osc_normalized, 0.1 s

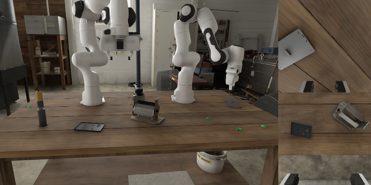R 494 -141 386, -1 0 -100, 0 100 0, 80. L 266 623 160, 0 -1 -100, 73 -69 0, 33. Camera 1491 -138 473, -96 9 -27, 9 100 1

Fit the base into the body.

[0.000, 0.000, 0.000, 0.000, 0.000, 0.000, -1.00, -0.102, 0.077, -0.052, 0.002, -0.010, 0.140, 0.24]
